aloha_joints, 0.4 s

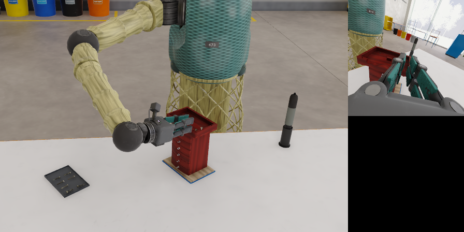R joints 86 34 77 68 -10 -98 -106, 765 -98 240, -69 70 -17, 71 70 -2, 13. Torso joints 654. Base. Camera 1823 -92 854, -87 -4 -49, -6 100 3
[1.505, 0.600, 1.345, 1.189, -0.171, -1.706, -1.850, 0.12, 0.654, 0.000, 0.000, 0.000]

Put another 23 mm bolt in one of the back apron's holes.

[1.601, 0.669, 1.256, 1.205, -0.384, -1.688, -1.910, 0.12, 0.640, 0.000, 0.000, 0.000]
